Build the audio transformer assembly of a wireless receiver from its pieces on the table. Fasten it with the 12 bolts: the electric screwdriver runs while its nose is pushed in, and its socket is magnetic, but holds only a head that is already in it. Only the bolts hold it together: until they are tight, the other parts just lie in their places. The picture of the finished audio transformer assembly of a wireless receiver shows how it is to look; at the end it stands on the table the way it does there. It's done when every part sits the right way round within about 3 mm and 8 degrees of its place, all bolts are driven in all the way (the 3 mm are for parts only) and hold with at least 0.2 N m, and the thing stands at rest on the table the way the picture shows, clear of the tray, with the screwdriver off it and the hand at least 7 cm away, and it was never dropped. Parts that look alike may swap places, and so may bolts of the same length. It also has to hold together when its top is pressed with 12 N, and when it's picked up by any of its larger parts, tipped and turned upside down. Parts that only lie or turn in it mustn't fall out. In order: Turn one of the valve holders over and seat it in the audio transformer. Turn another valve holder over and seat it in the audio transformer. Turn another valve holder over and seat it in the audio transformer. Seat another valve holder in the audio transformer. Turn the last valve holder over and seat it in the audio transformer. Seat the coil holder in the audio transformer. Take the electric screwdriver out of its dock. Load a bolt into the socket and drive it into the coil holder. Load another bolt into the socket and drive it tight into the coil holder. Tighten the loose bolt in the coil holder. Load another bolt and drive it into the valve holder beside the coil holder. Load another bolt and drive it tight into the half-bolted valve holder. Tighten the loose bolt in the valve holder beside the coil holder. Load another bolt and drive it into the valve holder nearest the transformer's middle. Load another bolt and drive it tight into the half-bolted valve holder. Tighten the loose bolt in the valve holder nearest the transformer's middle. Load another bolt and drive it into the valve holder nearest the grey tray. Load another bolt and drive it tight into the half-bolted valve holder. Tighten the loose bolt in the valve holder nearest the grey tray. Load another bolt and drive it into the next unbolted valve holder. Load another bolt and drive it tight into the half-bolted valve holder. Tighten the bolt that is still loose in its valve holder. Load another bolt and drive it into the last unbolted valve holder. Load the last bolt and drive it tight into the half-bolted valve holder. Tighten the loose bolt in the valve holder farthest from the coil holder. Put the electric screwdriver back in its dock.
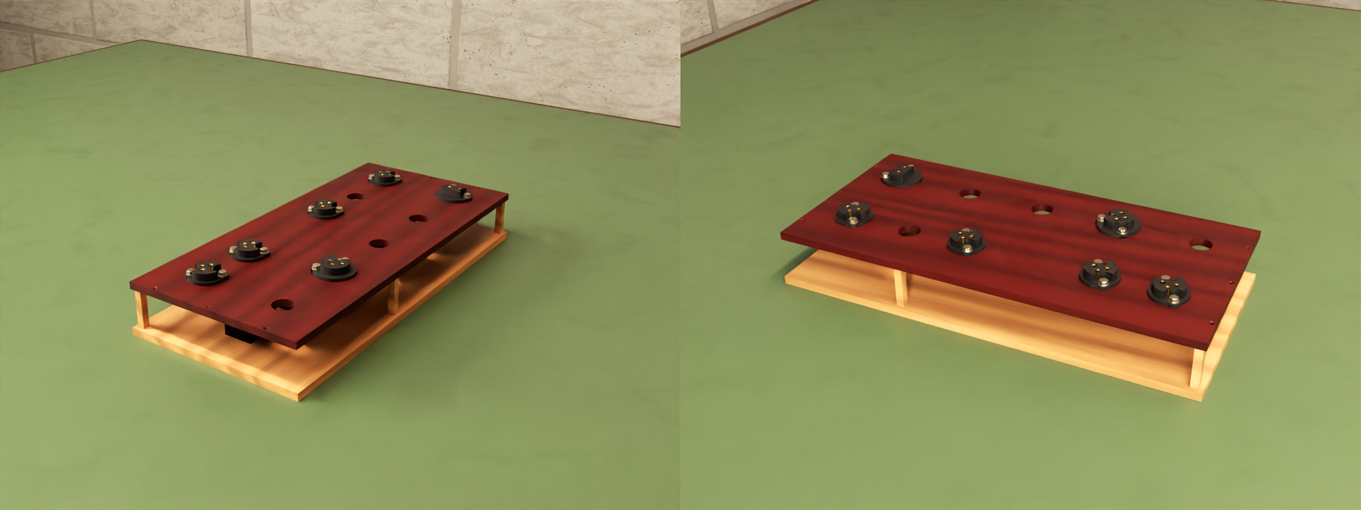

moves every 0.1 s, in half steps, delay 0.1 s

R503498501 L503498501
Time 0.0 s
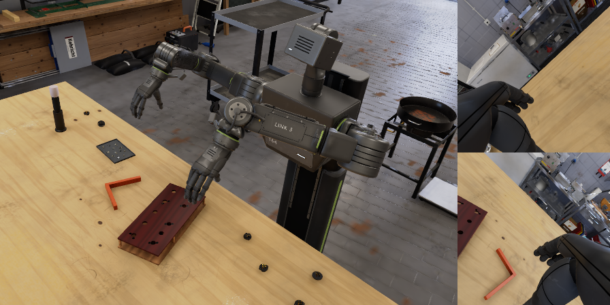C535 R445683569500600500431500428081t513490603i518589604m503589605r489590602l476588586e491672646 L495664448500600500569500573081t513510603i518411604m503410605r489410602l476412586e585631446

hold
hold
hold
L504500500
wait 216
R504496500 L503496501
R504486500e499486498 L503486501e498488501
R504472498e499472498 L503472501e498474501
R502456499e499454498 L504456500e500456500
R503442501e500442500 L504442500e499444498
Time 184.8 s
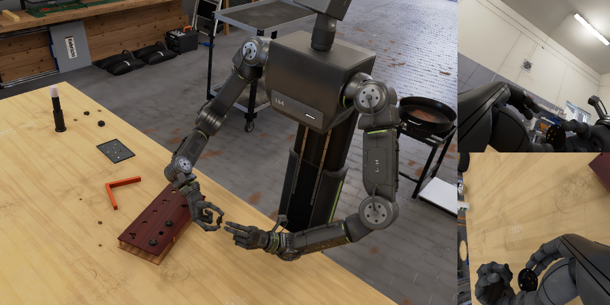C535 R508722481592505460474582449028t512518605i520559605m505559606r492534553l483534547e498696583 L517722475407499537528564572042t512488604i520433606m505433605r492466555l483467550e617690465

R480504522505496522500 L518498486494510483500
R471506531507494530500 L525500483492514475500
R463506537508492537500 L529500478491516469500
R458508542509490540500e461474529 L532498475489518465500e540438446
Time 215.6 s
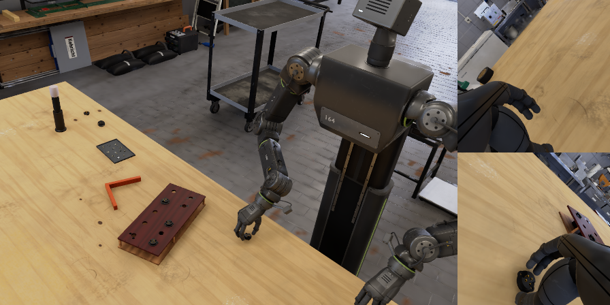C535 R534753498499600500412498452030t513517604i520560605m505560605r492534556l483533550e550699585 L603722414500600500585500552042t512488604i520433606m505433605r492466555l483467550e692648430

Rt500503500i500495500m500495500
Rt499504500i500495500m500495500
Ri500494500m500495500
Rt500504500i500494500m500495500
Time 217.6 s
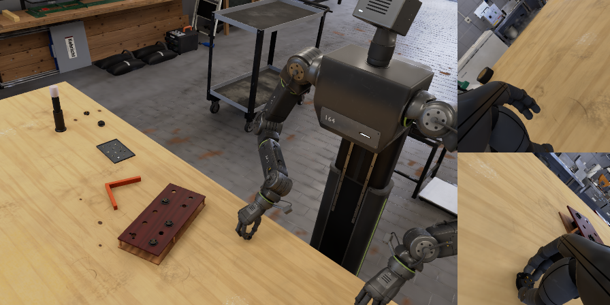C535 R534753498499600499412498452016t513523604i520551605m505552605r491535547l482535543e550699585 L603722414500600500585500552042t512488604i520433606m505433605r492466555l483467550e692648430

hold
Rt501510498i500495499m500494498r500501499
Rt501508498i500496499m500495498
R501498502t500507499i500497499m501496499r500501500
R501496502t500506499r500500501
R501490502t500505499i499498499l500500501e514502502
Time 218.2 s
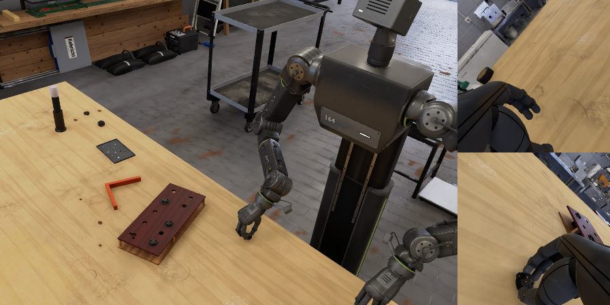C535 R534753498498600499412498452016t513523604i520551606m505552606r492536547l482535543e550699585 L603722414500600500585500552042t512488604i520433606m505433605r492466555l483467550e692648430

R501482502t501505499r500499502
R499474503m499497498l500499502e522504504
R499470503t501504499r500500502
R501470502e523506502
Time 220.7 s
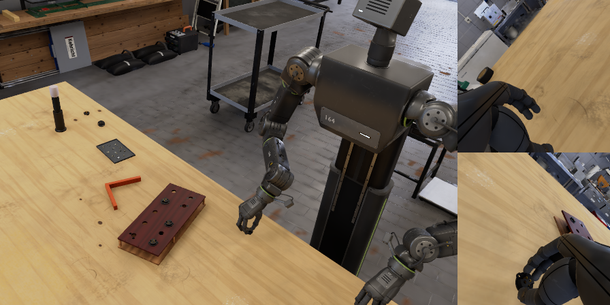C535 R534746498499600500412499452017t513522604i520552606m505552606r492534551l482534546e555700586 L603722414500600500585500552042t512488604i520433606m505433605r492466555l483467550e692648430

hold
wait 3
Rt500504499
R497498504
R492496506498496501500e501498506
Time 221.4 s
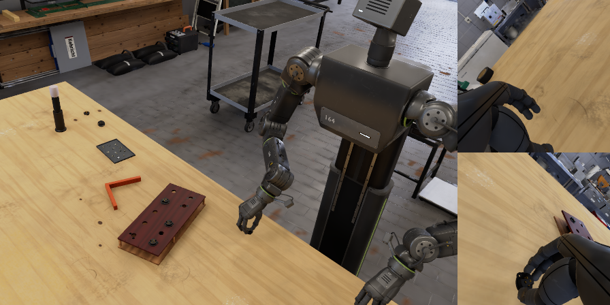C535 R534746498499600500412499452017t513522604i520552606m505552606r492534551l482534546e555700586 L603722414500600500585500552042t512488604i520433606m505433605r492466555l483467550e692648430

R485492510498490501500e500494513
R475486513500482500500e491490522
R466480517500476500500
R457476522500468500500
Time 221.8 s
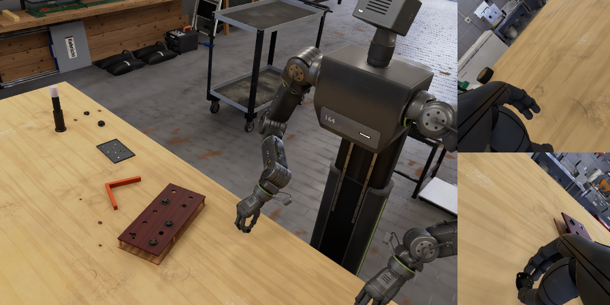C535 R532746498498600499414498450017t512522604i520552606m505552606r492534551l482534546e555699588 L603722413500600500585500552042t512488604i520433606m505433605r492466555l483467550e692648430

R447474525498462501500
R441470526498458501500
R439468527497456499500
R440464528499456498500
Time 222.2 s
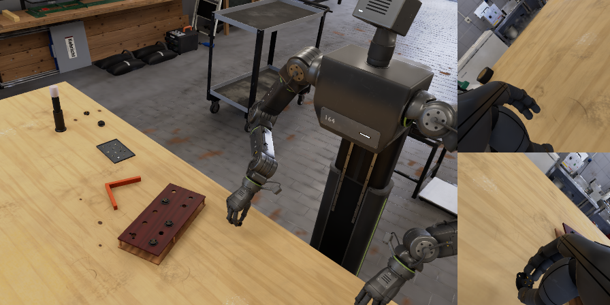C535 R524741502498600499427498432017t512523604i520552606m505552606r492534551l482534546e544693595 L603722414500600500585500552042t512488604i520433606m505433605r492466555l483467550e692648430

R442464527499454498500
R442468527500454500500
R440472528498456501500
R440476531497456499500
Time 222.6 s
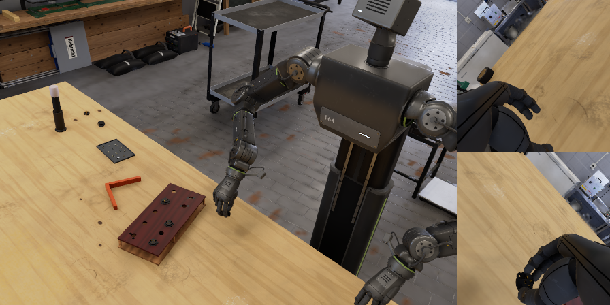C535 R514736506499600498448498415017t512523604i520552606m505552606r492534551l482534546e529680602 L603722414500600500585500552042t512488604i520433606m505433605r492466555l483467550e692648430

R440480531499456498500
R440486531499456498500
R439494529500456500500
R437498530498456501500
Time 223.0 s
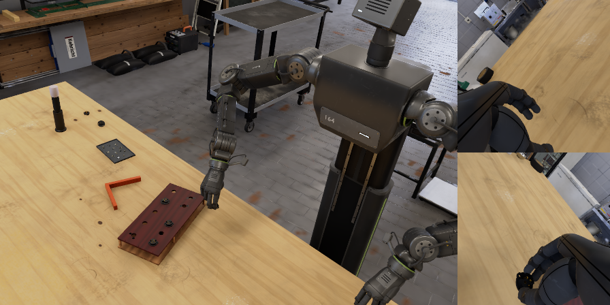C535 R505733511500600498469498405017t512523604i520552606m505551606r492534551l482534546e516663604 L603722414500600500585500552042t512488604i520433606m505433605r492466555l483467550e692648430

R437502530498456501500
R435504531498458501500
R438504528498458501500
R439504527497456499500
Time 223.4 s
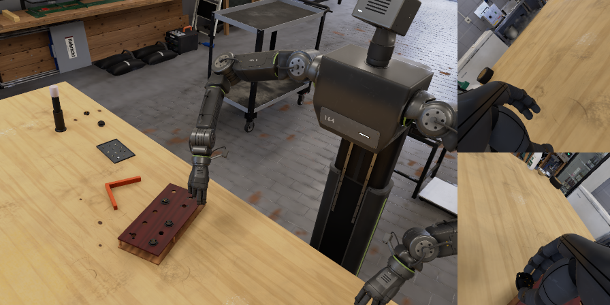C535 R493733516500600498498498400016t512523604i520552605m505551606r492534551l482534546e510655603 L603722414500600500585500552042t512488604i520433606m505433605r492466555l483467550e692648430

R447504523497458499500
R455506521497464499500
R464510518498472501500
R477512512500478500500
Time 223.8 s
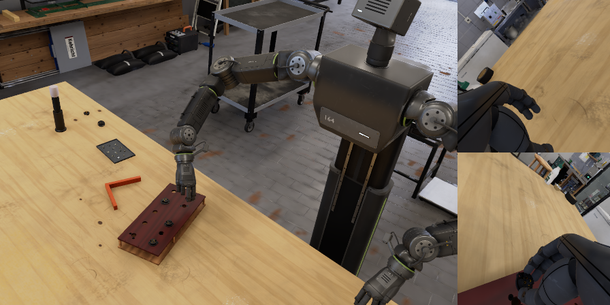C535 R483734520501600497521497402016t512523604i520552605m505551606r492534551l482534546e509657600 L603722414500600500585500552042t512488604i520433606m505433605r492466555l483467550e692648430

R485512506500486500500
R494510501
R498508501
hold
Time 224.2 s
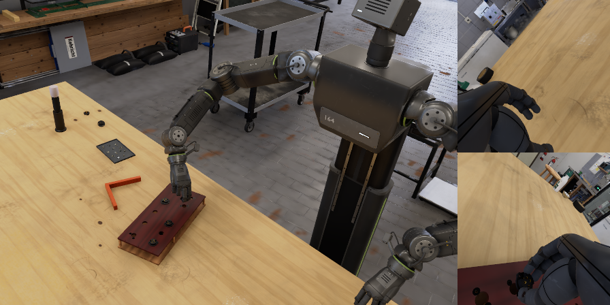C535 R480736522502600497531496405016t512523604i520552605m505551606r492534551l482534546e509661597 L603722414500600500585500552042t512488604i520433606m505433605r492466555l483467550e692648430

hold
hold
hold
Rm500498499
hold
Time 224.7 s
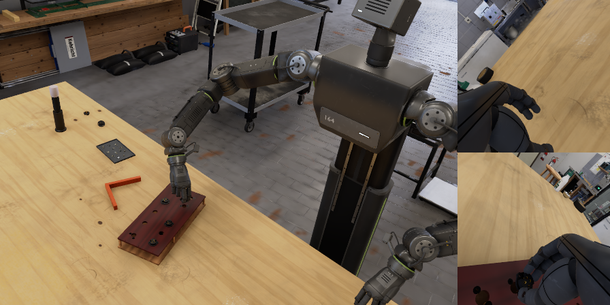C535 R479737522502600497531496405016t512523604i520552605m505551606r492534551l482534546e509661596 L603722414500600500585500552042t512488604i520433606m505433605r492466555l483467550e692648430

hold
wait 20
R501500502
R500506500499498503500
R502512499499496503500
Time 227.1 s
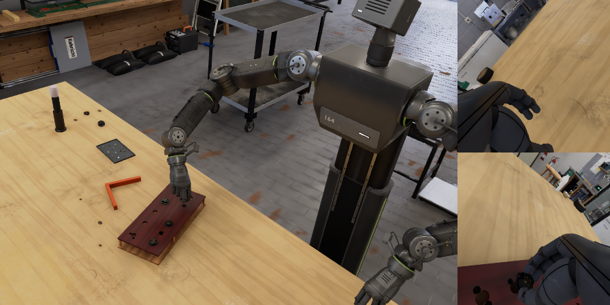C535 R479737522502600497531496405016t512523604i520552605m505551605r492534551l482534546e509661596 L603722414500600500585500552042t512488604i520433606m505433605r492466555l483467550e692648430

R503516496499496503500
R503518496499496503500
R501516497
R502512499
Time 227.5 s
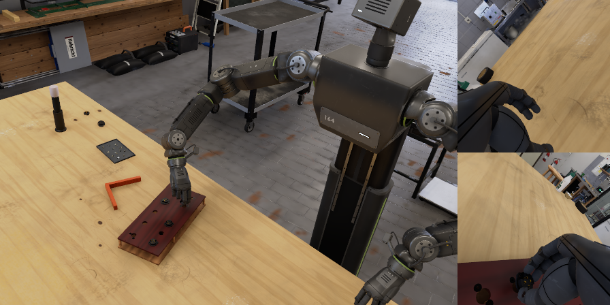C535 R479740521501600496533496406016t512523604i520552605m505551605r492534551l482534546e510663595 L603722414500600500585500552042t512488604i520433606m505433605r492466555l483467550e692648430

R503510501
R503508501
R501506502
R501504502
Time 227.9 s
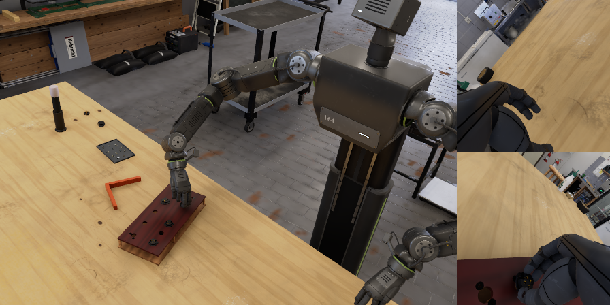C535 R480742521500600496534496406016t512523604i520552605m505551605r492534551l482534546e510665594 L603722414500600500585500552042t512488604i520433606m505433605r492466555l483467550e692648430

R500502500
hold
hold
hold
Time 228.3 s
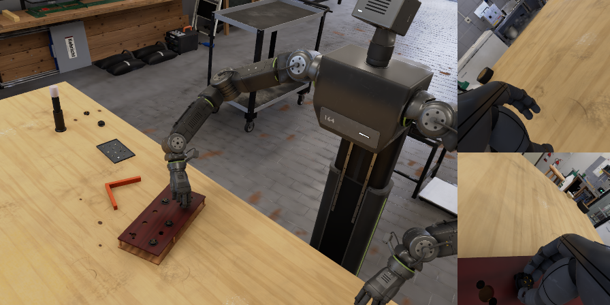C535 R479743521500600496534496406016t512523604i520552605m505551605r492534551l482534546e510665594 L603722414500600500585500552042t512488604i520433606m505433605r492466555l483467550e692648430

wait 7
R501500502
R501502502
hold
R501504502
R500504500
R500504500
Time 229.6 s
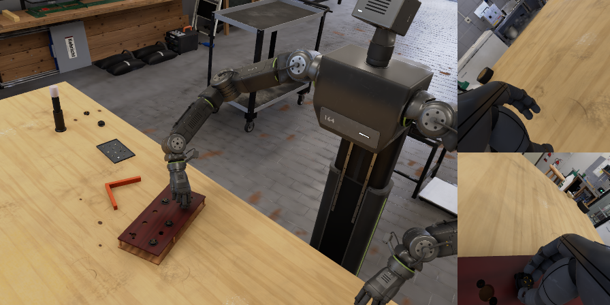C535 R479743521500600496534496406016t512523604i520552605m505551605r492534551l482534546e510666594 L603722414500600500585500552042t512488604i520433606m505433605r492466555l483467550e692648430

R500502500t500504499
hold
Rt500502500i500499500m500499500
Rt500499500i500501500m500501500
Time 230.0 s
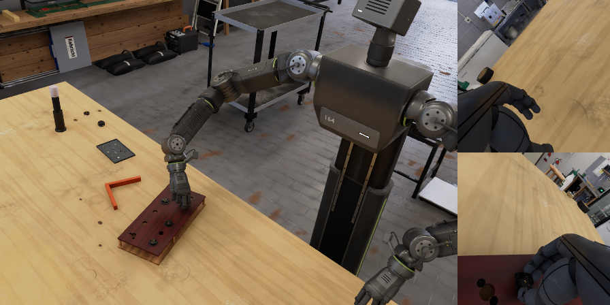C535 R479744521500600496534496406016t513523604i520552605m505551605r492534551l482534546e510666593 L603722414500600500585500552042t512488604i520433606m505433605r492466555l483467550e692648430

hold
Rt500498500i500502500m500502500
R501500502t500498500i500502500m500503500
Rt500496500i500504500m500504500
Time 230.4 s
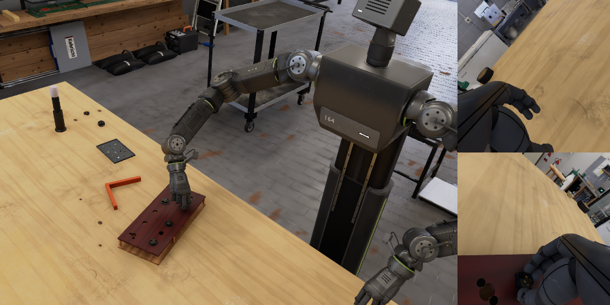C535 R479744521500600496534496406019t513521604i520553606m505552605r492534551l482534546e510666593 L603722414500600500585500552042t512488604i520433606m505433605r492466555l483467550e692648430

Rt500494500i500507500m500508500r500500502l500499502
Rt500493500r500500503l500499503
Rt500494500r500500503
Ri500501500r500500503
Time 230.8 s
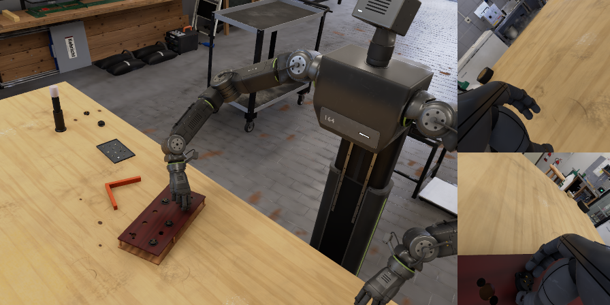C535 R479744521500600496534497406030t513517604i520560606m505559605r492534552l482533548e510666593 L603722414500600500585500552042t512488604i520433606m505433605r492466555l483467550e692648430

R501498502l501500501
R501492502
R501486502t500499501
R501480502i500502500m500502500
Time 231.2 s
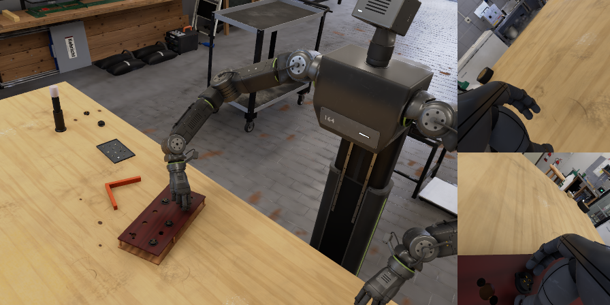C535 R479744521500600496534497406035t512513604i520561606m505561605r492534555l482533550e510666593 L603722414500600500585500552042t512488604i520433606m505433605r492466555l483467550e692648430

R496474506t500498500i500506500m500506500
R490468507t500499500
R485466510
R484466508
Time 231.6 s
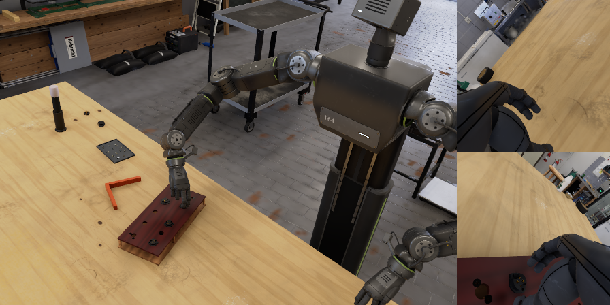C535 R478739521500600496534497406042t512512605i520566606m505566605r492534555l483533550e510664595 L603722414500600500585500552042t512488604i520433606m505433605r492466555l483467550e692648430

R488474506
hold
hold
hold
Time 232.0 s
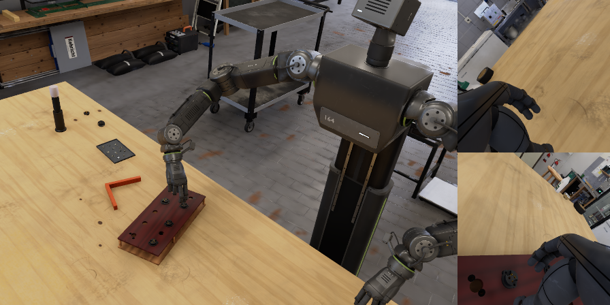C535 R476735522500600496534496406042t512512605i520567606m505567605r492534555l483533550e509661596 L603722414500600500585500552042t512488604i520433606m505433605r492466555l483467550e692648430

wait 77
B500499500
B501494498
B503488496
B504481495
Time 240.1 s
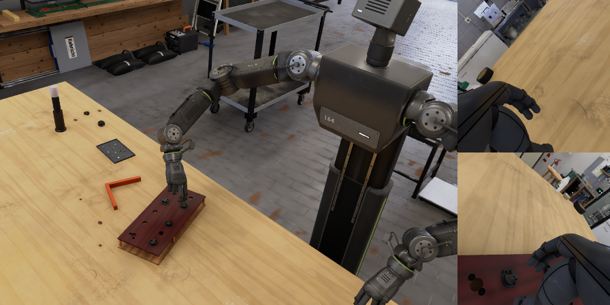C535 R476735523500600496534497406042t512512605i520567606m505567605r492534555l483533550e508661597 L603722414500600500585500552042t512488604i520433606m505433605r492466555l483467550e691648430

B506474493
R498500505497500499500 B507467491
R498500505 B508462489
B509456488
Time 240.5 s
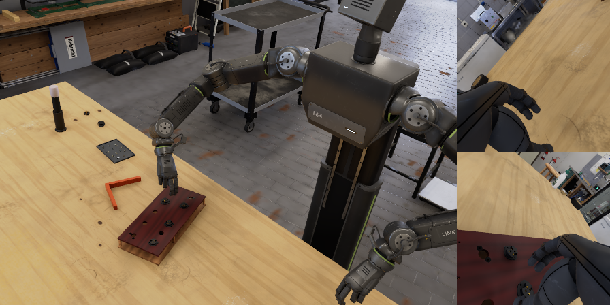C535 R465735532500600496531496405042t512512605i520567606m505567605r492534555l483533550e500661605 L590722420500600500586500550042t512488604i520433606m505433605r492466555l483467550e679648434

B511451487
B512446485
B512442484
B512439483
